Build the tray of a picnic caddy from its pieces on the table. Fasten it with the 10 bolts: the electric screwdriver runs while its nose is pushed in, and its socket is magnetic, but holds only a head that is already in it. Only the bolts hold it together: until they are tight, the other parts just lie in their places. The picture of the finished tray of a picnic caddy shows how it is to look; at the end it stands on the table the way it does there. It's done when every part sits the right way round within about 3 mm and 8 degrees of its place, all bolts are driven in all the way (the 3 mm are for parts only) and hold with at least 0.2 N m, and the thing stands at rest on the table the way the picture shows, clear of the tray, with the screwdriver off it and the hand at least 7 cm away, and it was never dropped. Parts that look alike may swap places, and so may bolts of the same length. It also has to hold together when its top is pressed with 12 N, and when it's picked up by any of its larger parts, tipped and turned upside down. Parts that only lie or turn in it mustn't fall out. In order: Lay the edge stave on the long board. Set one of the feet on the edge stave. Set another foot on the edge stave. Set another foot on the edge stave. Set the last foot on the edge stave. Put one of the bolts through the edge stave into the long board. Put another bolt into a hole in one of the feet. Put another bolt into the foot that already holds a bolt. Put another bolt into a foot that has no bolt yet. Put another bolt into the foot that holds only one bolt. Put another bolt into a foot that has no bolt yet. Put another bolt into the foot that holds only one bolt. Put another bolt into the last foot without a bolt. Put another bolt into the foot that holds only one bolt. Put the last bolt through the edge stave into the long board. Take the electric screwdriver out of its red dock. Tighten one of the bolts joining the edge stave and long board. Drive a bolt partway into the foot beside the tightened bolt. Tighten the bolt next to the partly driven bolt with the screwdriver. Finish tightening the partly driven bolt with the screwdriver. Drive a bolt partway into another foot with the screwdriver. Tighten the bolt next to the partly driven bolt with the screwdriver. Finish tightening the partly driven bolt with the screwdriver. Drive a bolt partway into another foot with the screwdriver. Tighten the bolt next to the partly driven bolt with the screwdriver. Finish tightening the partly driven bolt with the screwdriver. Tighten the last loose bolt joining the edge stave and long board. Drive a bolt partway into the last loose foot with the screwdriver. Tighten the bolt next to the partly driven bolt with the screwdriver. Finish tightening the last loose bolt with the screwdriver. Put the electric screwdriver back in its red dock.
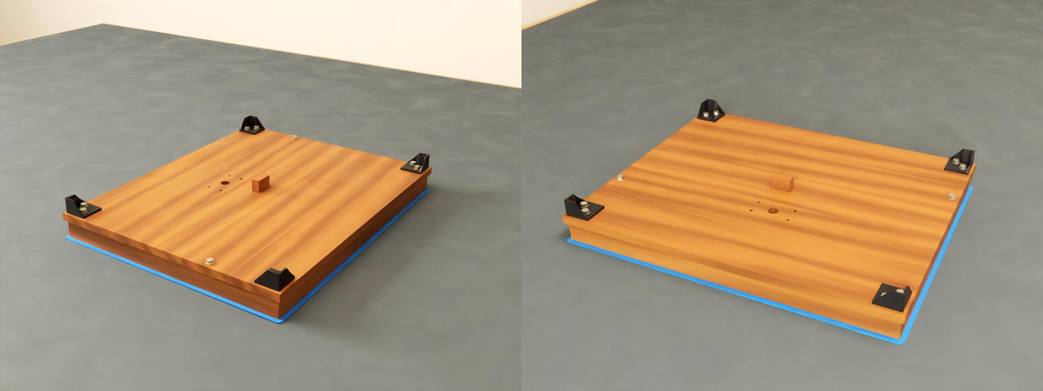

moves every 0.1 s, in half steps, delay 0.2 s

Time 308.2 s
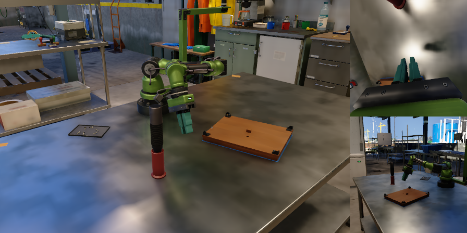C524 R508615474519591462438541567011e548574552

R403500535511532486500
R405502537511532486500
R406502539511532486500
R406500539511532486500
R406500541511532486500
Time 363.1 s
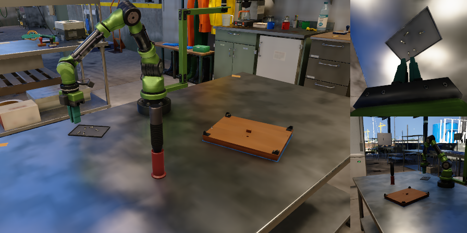C524 R398620511500600499581500442011e457517532

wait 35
R502504502
R508522511
R513538516500502500500
R513546516e496514480
R509546513502502500500
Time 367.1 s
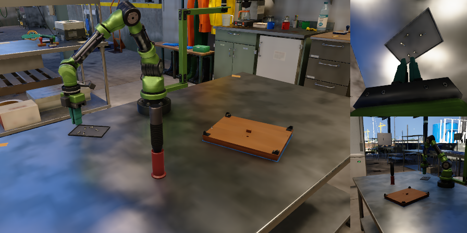C524 R399624513500600499581500441011e457518532

R503532506
R502518502
R500510500e506508487
R500506500
R500504500
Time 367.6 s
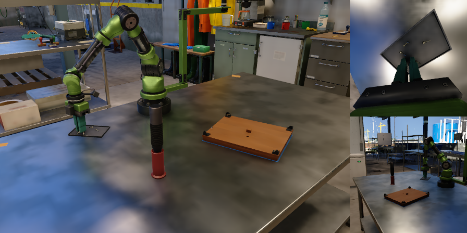C524 R401632515500600500580500440011e456522527

R500504500
hold
R500500500500500500489
hold
hold
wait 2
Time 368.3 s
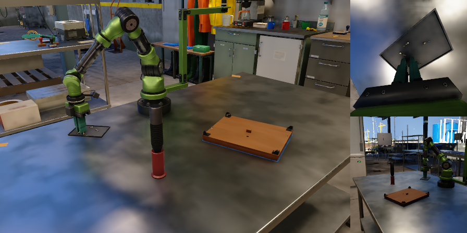C524 R401633515500600500580500441011e456522526

hold
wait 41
R502494500500498500500
R504478497500494500500
R510464490500484500500
R530464476500466500500
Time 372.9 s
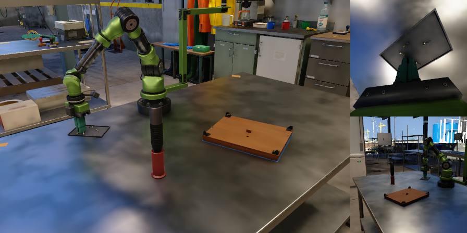C524 R401632515500600500581500442006e457521527

R551474461500452500500
R564482455500448500500
R573488455500448500500
R577490456500450500500
R579492456500452500500
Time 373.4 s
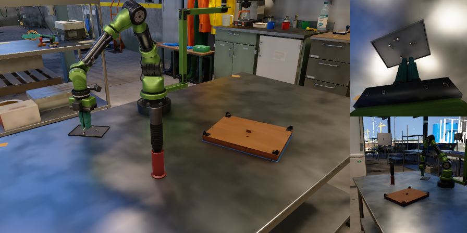C524 R411624507500600500596500471006e464516532

R580492460500454500500
R583492465500454500500e535492511
R587492467500454498500
R588494468500454498500
R588496472500456500500
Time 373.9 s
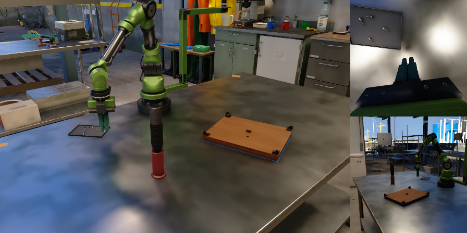C524 R436622494499600500598501522006e475512537

R591496476502456500500
R594496479502456500500
R595494483500456500500
R595494487500456498500
R594496492500456498500
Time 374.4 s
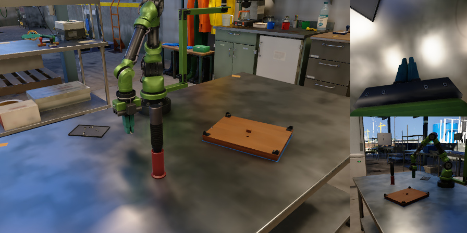C524 R461620487499600501579500561006e482510541

R595496496500456500500
R595496498500458500500
R594498502500458500500
R595498508500456498500
R596498512500454498500
